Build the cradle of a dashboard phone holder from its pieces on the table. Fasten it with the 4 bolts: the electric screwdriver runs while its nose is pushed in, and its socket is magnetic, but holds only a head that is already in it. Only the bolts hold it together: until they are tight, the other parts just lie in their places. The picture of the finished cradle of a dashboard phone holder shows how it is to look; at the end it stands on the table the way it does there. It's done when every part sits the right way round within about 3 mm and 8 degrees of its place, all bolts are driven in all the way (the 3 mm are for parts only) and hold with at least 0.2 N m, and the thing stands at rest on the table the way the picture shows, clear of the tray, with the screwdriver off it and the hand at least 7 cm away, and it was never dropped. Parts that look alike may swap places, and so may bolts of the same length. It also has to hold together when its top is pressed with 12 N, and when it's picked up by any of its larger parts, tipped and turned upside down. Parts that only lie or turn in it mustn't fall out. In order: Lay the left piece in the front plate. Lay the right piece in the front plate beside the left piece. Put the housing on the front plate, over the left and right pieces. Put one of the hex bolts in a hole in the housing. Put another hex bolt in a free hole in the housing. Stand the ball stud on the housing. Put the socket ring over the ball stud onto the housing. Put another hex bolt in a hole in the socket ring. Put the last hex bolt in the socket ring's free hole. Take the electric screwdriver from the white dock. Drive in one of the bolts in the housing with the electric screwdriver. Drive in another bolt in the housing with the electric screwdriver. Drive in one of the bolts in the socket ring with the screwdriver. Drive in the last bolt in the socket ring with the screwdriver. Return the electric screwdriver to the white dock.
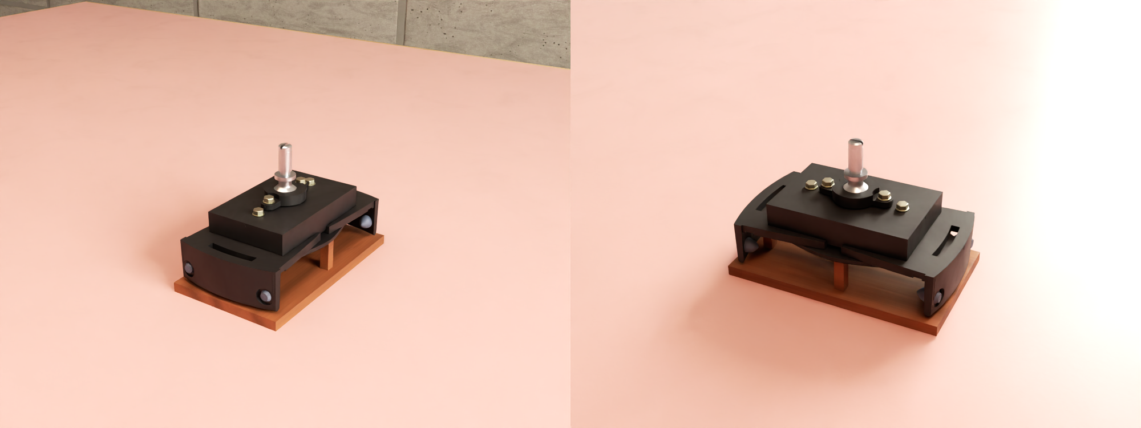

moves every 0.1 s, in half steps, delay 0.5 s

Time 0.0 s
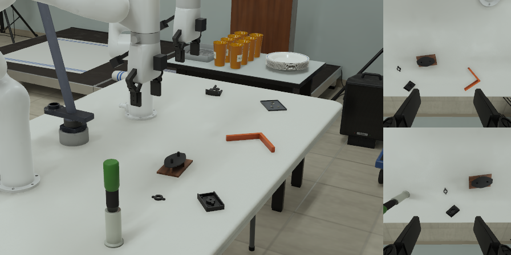C523 R468630606500600500547500588089e361563600 L494622683500600499547501588089e456563782

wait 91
R500500500500504500500 L505502504500498500460
R501500498501514498500 L511506512500490500460
R501502498504528498500 L522512524500482500460
R503506497507546498500 L532518537501472498460
R503508497508558496500 L545524549503460500460
R504508495510568498500 L561530562501450498460
R504504493513570498500 L570534569501444498500
R504506495513572500500 L572538576503442497500
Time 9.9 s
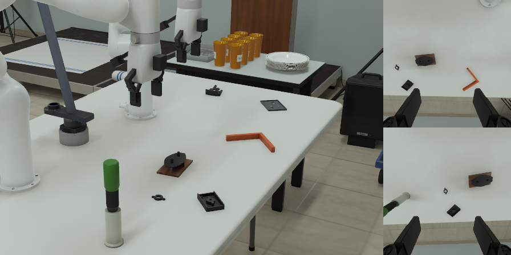C523 R468631606501600501555498583089e361563600 L496623685500600499541501591080e455563784

R502508494513574500500 L575540579503438497500
R504508495513570500500 L572538573503440497500
R504508493514570502500 L571538578503440497500
R504508495515572504500 L565540584504438495500
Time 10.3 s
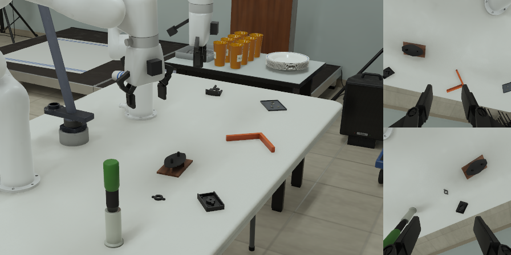C523 R468632605504600506583493556089e359563601 L505628695501600501515499599047e453564787

R504508495516572506500 L557538587502438494500
R505506494516570506500 L547540590502440494500e485504508
R504508493518570507500 L541540597501438496500
R502508494519570508500 L527540601502438494500
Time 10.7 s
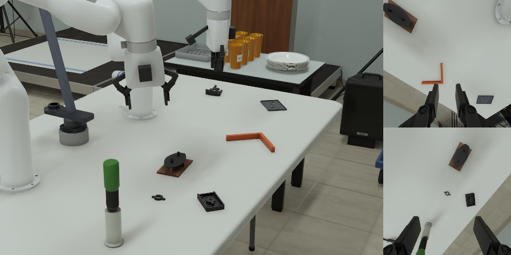C523 R469633604509599513600491500089e358563604 L522637713501600504466497594030e449564788

R502508494519570508500e499500502 L520538600501440493500
R504508495519568511500 L522538602501440493500
R505508494521570512500 L520542603502438494500
R505506494521568512500 L516544602502440494500
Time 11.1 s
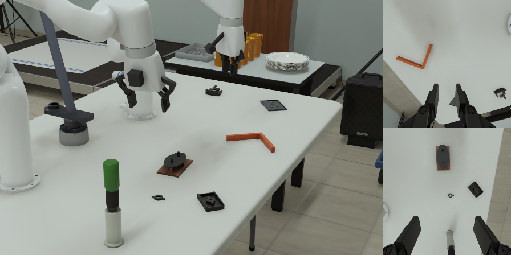C523 R470635603512597519587499450089e357562607 L533645732502600506428497570030e446564789

R504508495521568515500 L510548606501440493500
R504508495523570517500 L506544607502438491500
R504508495523568517500 L499540601502438491500
R505508494524568518500 L491540604502436491500
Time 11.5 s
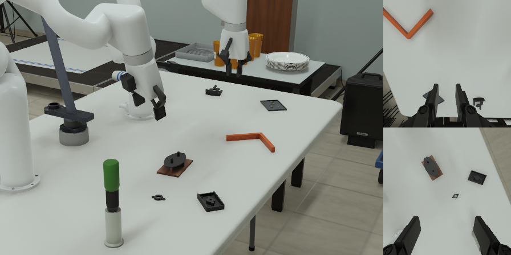C523 R470637602516595526552514416089e358562608 L537653753503600508406500533030e441565790

R504506495524566518500 L479542603501438490500
R504506495524564518500 L467540598501440490500
R504506493524566521500 L458540603501438490500
R502508494526564522500 L457536597501440490500
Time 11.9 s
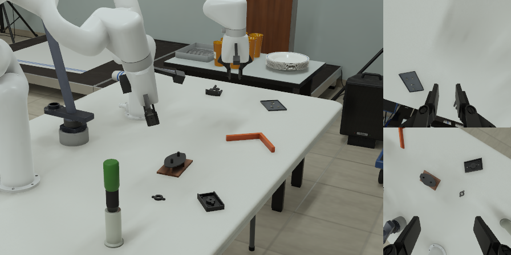C523 R471638601519593532504532405089e359562610 L538662774504599510401505490030e438564787

R502508494528564523500 L456536599502440491500e489500488
R504508495529564524500 L457538595502442491500
R505506497529562524500 L461538587499448492500
R505506494528564526500 L465534575499454492500
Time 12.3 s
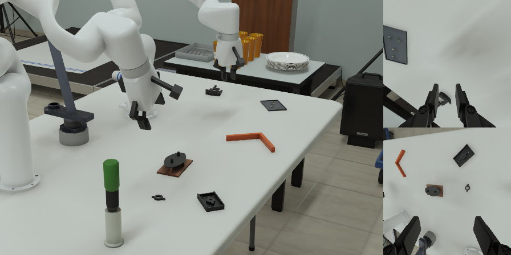C523 R472640600523590538457545421089e360561611 L532671795505599512415510448030e434564784

R504506495529562527500 L475524557501464493500
R502508494531562529500 L483518538501476496500
R504506493529556527500 L492510522501486498500
R502508494528552526500
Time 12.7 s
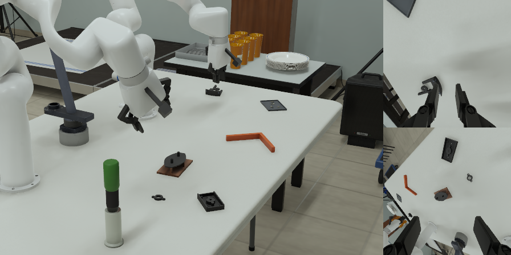C523 R473641599526586544424546454089e361561612 L524677812505599514440514421030e433564782

R503504497523542522500
R503502497517532517500 L502500501
R503502500511518509500
R501502498505508504500 L500500500
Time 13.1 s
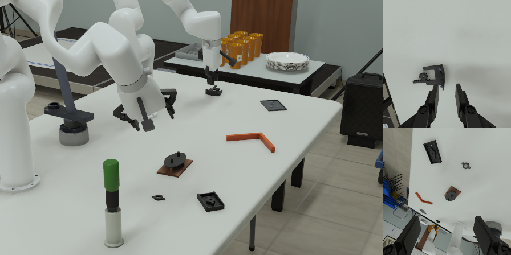C523 R474642598530581549405531507089e364561613 L519682823505599515461516409030e438562780

hold
hold
hold
hold
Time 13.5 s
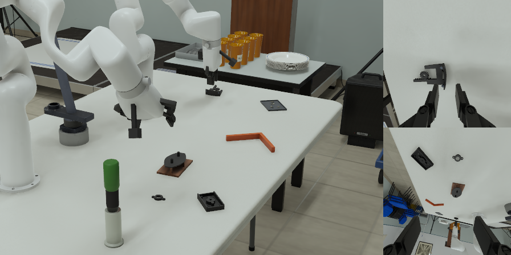C523 R475643597532579552407517532089e366560613 L519683823505599516462516409030e439562780

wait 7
L502504501500500500491
L499514504500498500500
L501528508500496500500
L501544511499496502500
L504548514500496500500
